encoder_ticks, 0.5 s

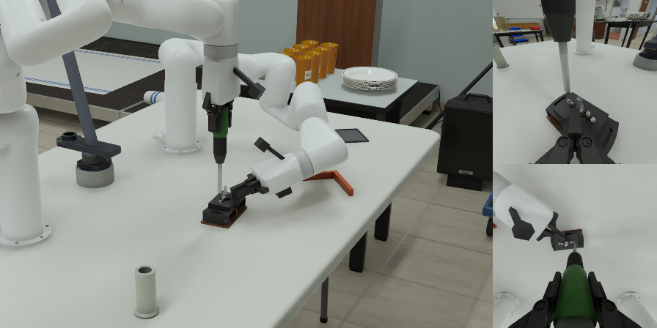R joints 131 -31 -77 115 -31 76 65, 406 -37 256, 0 0 -100, 0 -100 0, 37. L joints 135 -100 -101 103 -27 69 -94, 436 16 66, -63 -72 -29, -75 66 -1, 0. Camera 1199 -1410 786, -43 82 -37, 88 47 2
3534,1695,1176,3355,1694,2908,2786,37,3584,914,895,3223,1737,2836,982,0

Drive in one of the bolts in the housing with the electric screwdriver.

3541,1698,1156,3378,1688,2875,2787,0,3586,917,885,3223,1729,2836,982,0
